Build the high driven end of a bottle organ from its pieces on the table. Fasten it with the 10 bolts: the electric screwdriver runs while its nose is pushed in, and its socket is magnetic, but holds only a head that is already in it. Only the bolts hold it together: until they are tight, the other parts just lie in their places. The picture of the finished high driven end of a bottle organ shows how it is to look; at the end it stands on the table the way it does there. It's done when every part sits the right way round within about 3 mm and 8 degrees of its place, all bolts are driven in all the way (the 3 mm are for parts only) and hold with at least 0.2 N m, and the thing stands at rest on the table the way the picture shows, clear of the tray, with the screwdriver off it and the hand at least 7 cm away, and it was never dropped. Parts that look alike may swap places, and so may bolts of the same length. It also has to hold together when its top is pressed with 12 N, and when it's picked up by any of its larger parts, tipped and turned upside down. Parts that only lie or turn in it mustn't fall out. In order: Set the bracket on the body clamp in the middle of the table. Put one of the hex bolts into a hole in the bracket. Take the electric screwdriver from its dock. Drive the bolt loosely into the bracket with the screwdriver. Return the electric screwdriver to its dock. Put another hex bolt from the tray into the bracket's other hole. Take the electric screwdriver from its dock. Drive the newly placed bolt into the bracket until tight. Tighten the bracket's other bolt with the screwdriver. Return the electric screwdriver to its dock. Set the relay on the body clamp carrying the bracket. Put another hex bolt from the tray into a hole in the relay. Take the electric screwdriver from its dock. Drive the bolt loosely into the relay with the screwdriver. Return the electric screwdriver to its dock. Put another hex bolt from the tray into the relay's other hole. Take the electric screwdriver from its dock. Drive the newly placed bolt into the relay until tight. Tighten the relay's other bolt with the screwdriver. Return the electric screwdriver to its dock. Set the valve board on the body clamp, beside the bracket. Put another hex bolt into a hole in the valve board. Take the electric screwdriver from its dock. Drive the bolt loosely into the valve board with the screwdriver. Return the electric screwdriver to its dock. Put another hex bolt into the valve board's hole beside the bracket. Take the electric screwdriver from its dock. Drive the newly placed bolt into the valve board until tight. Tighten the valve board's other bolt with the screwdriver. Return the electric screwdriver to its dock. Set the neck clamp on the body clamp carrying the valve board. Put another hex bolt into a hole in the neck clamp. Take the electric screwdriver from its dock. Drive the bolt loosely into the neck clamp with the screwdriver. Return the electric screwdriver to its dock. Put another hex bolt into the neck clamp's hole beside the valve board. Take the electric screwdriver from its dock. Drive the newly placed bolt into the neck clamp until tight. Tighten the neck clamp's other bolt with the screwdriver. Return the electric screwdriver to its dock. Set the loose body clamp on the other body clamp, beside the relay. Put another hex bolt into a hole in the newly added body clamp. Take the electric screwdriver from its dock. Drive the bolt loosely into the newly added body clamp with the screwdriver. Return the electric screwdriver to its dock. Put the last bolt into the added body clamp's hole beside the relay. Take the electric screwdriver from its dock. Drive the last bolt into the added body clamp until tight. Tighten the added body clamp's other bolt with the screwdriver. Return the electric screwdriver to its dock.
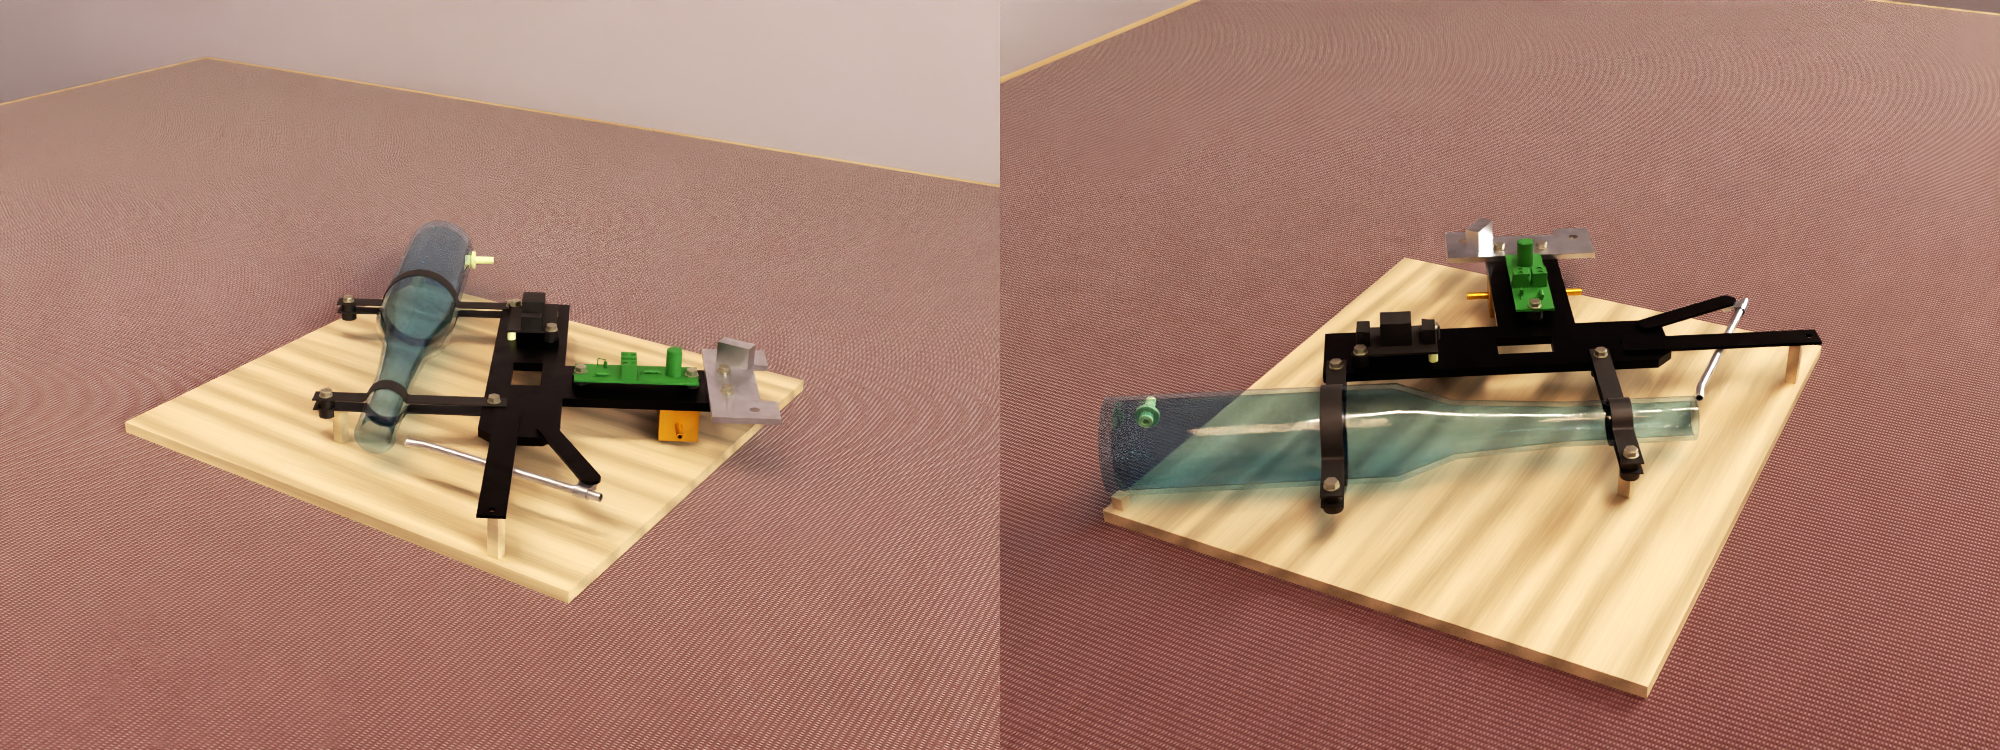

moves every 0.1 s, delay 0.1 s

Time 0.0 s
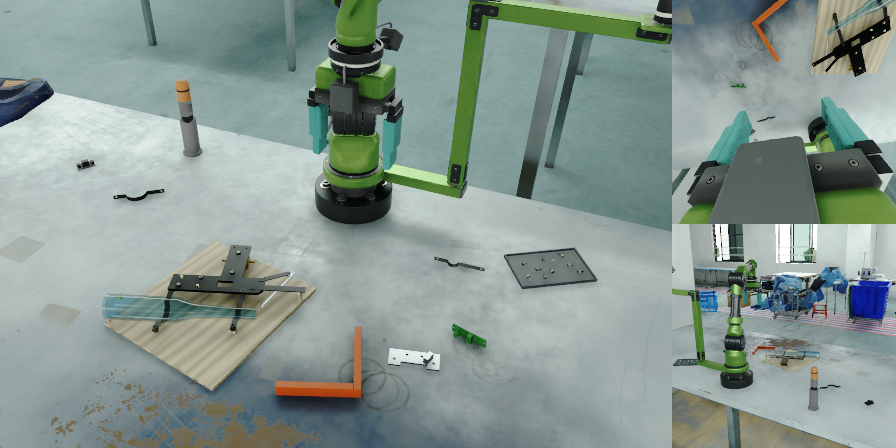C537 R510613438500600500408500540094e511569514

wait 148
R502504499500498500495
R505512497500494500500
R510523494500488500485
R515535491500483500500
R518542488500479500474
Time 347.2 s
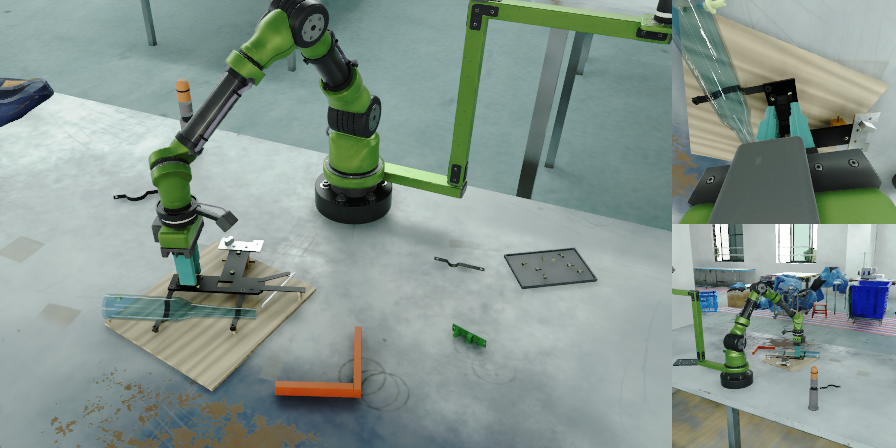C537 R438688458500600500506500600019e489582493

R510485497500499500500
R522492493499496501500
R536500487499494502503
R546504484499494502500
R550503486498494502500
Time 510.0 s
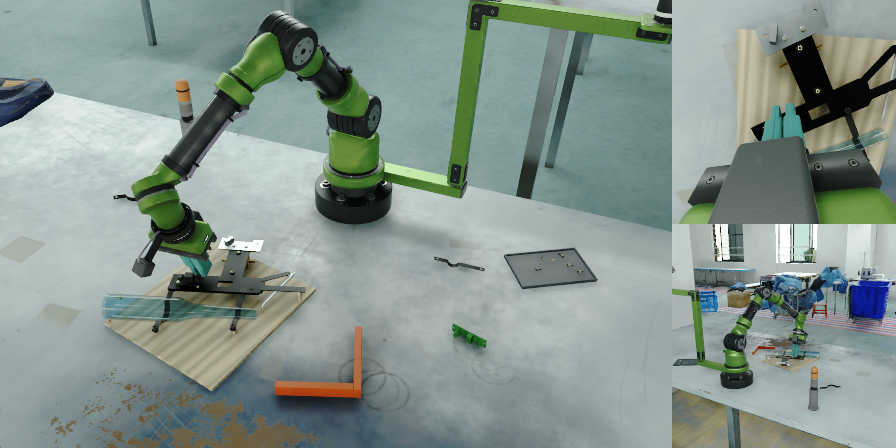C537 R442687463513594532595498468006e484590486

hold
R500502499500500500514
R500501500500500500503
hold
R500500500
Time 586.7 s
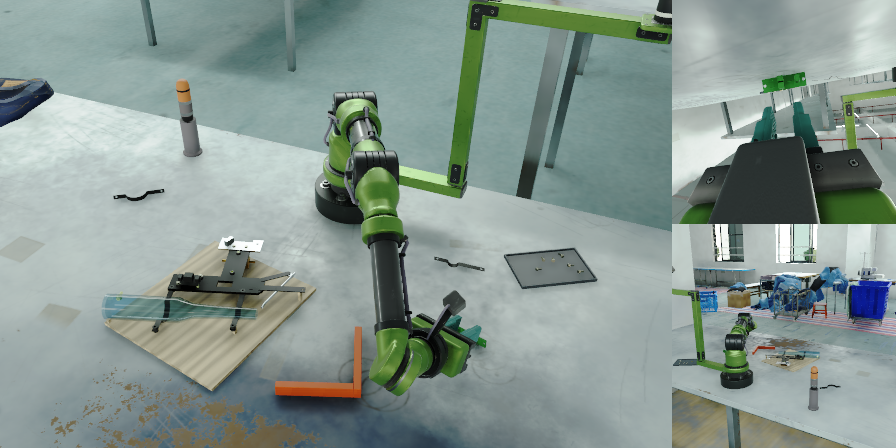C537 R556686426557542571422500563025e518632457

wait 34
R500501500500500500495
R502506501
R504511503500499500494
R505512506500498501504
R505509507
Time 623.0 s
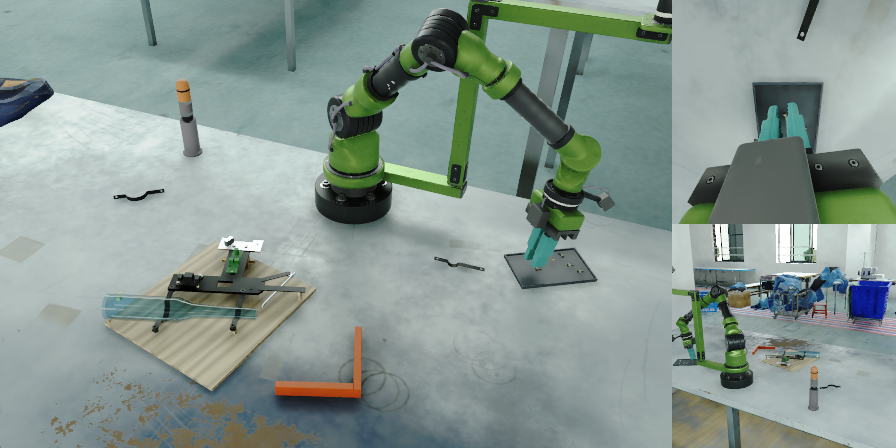C537 R597692475483598494468500595012e544590488

hold
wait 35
R500503500500499500500
R500508500
R500511500500499500500
R501509500
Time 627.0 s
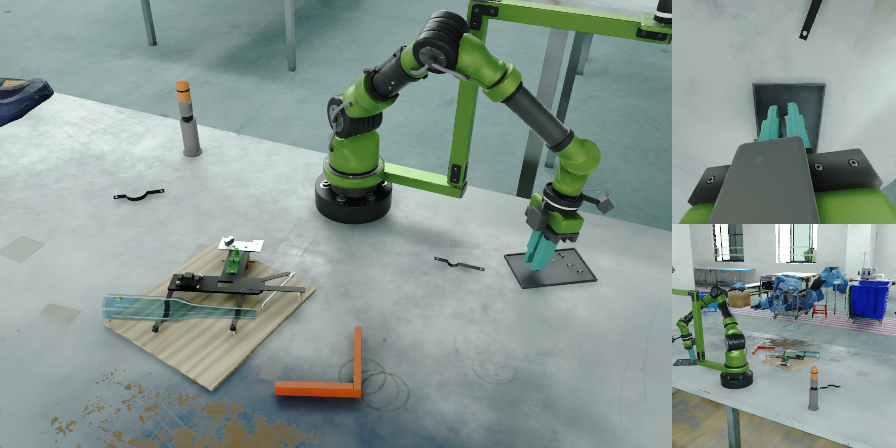C537 R597694475483598494466500594012e544591488

R501506500
R500502499
hold
hold
Re504497507
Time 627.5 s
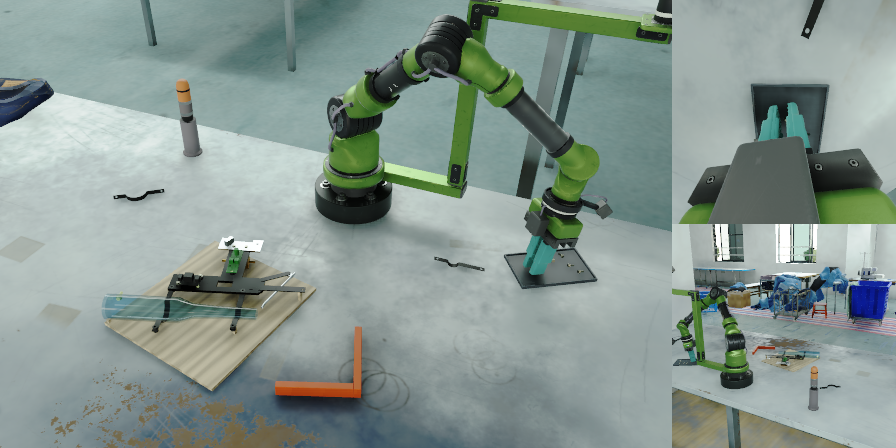C537 R597696475483598494466500594012e545592487

hold
hold
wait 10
R500502500
R500504501500501500500
R500504501
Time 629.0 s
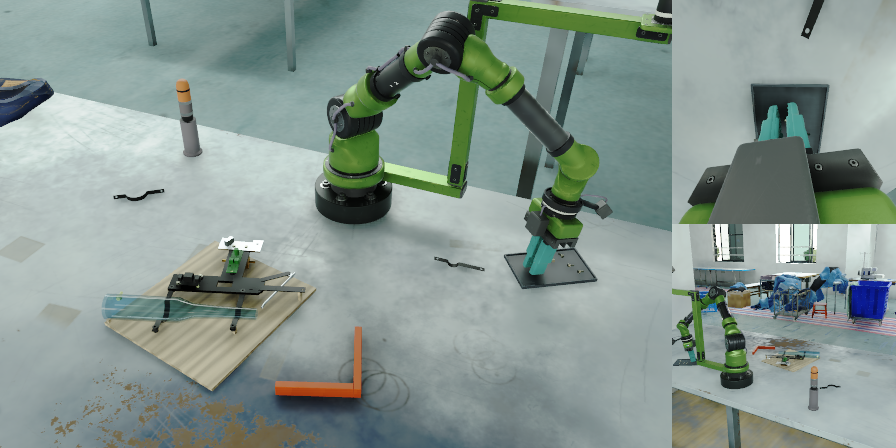C537 R597696475483598494466500594012e546591489

R500503500
hold
R500502500501500500488
R500501500
R500501500500500500500
hold
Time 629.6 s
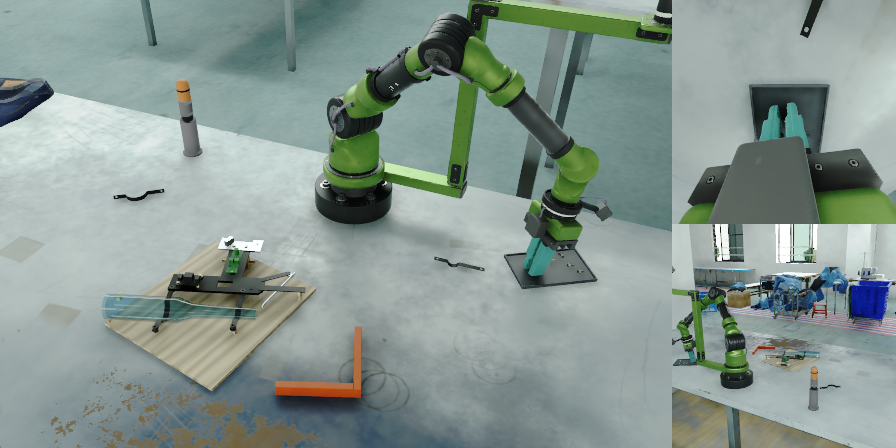C537 R597697475483598495467499594010e547592488

hold
hold
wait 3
Re510493516
hold
hold
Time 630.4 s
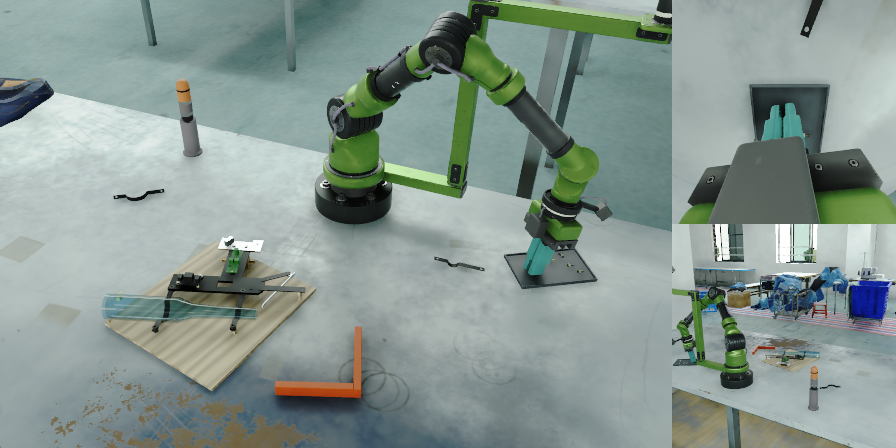C537 R597697475484598495467499594006e548590491

hold
hold
hold
hold
hold
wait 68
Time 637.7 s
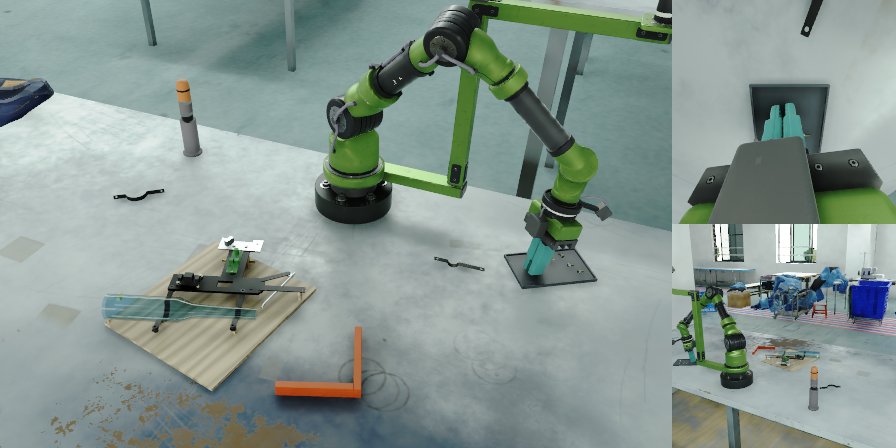C537 R597697475484598495467500594006e549590493

hold
R499499500
R499491500500499500500e493497498
R497484498501495500500
R490483492503486499500
R482486487505476499500
R476489483506468499500
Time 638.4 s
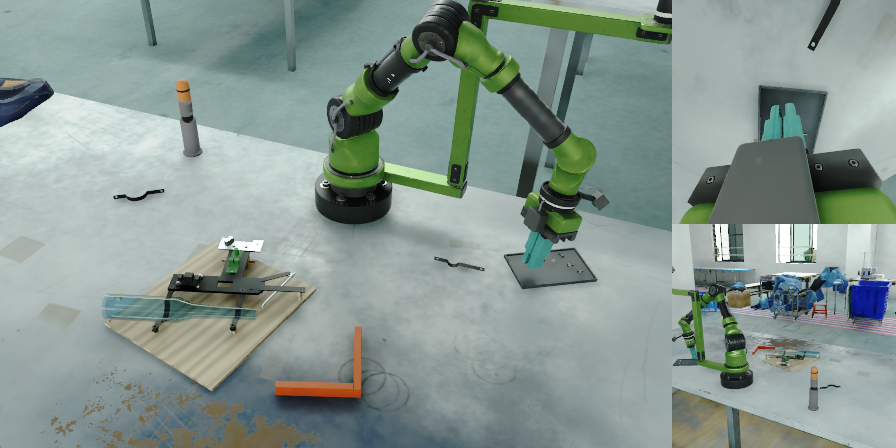C537 R594691473485599495454497589006e544587492

R472491480507464499500
R469493479507462498500
R469494480506461498500
R470494481505461498500
R471494481505460498500
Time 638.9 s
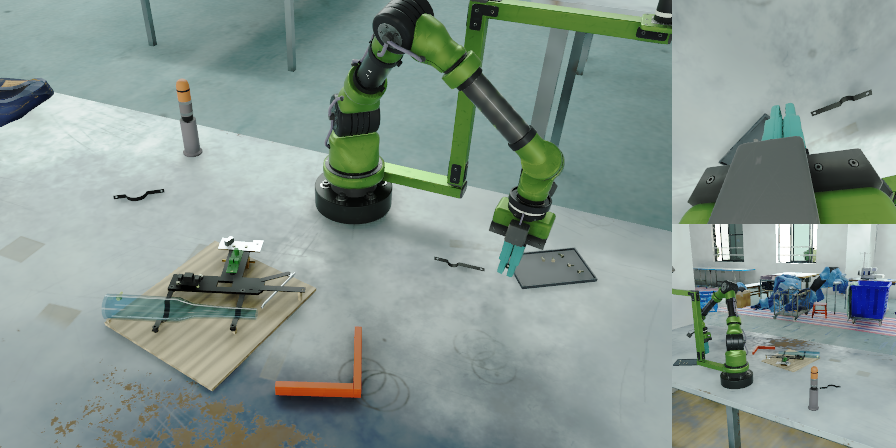C537 R579687462491600499408492539006e529583489

R470495482505460497500e468500494
R468496483504461497500
R468498484504461497500
R469499485503461497500
R469499485503461496500
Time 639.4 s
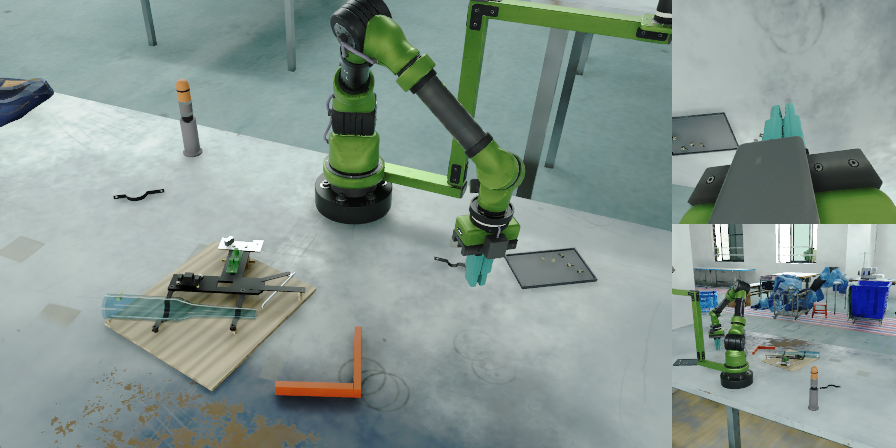C537 R562685452497600502405498468006e513582487

R469499485502460496500
R469499485502460496500e468508497
R468500486501461495500
R467499487501461495500
R467498488500461495500
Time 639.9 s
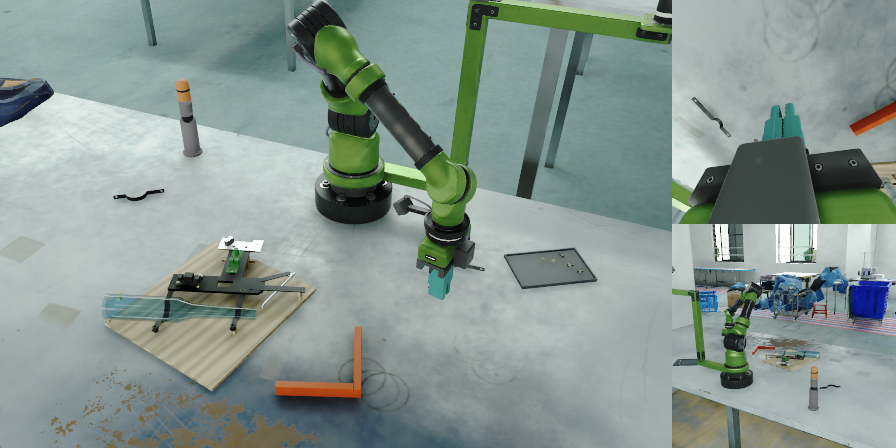C537 R547684445502600505445506417006e496586485

R467499490500461495500
R467501492499461494500
R467503493499461494500
R468504492498461494500e471515503
R469505492498462494500
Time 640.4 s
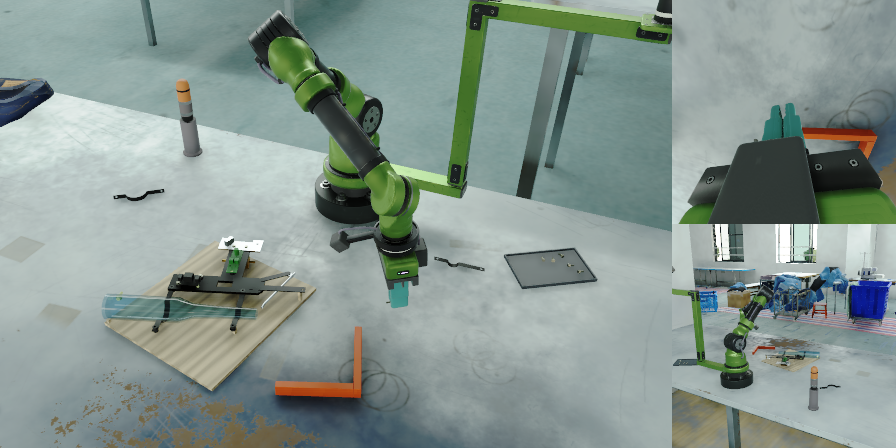C537 R530684440509599509514507401006e481590487

R472507494498466494500
R478508495498474496500
R485510497499482497500
R492511498499490499500
R497510499499496500500
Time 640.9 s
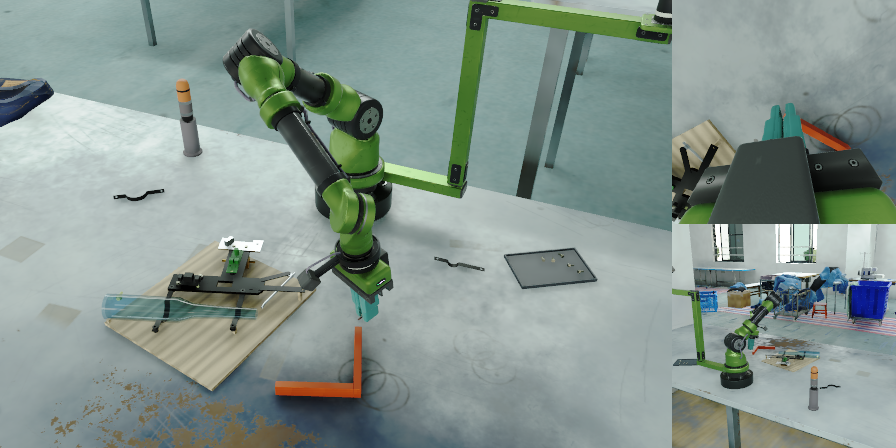C537 R516689436513598512565501424006e470598488

hold
R500502500
hold
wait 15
R500502499
R499505498501498499500
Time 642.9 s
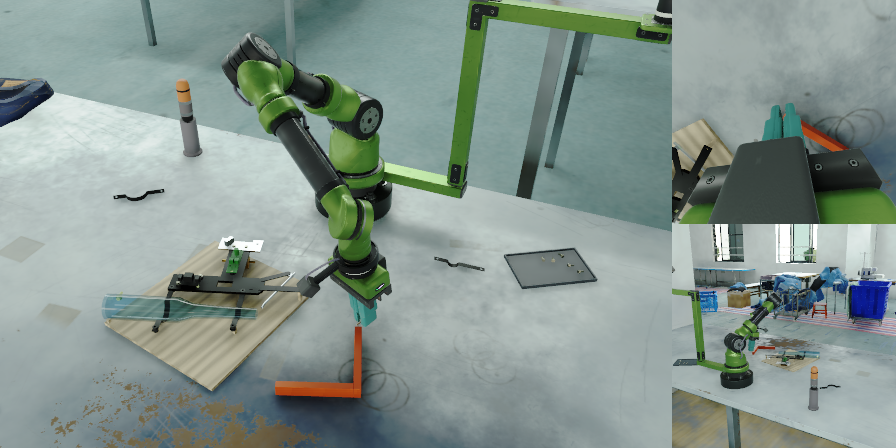C537 R516691436512599511566500425006e469599487

R499505498
R500501499
hold
R500500500
R500502500500499500514
